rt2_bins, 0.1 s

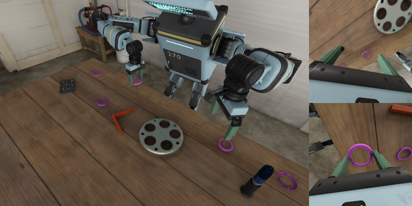R 353 -180 111, 0 0 -100, 99 -12 0, 74. L 576 381 281, 0 0 -100, -76 -65 0, 110. Base. Camera 1040 394 713, -63 -39 -67, -56 83 4

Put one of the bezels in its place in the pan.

0 128 128 128 128 128 128 104 128 128 128 128 128 128 0 128 142 128
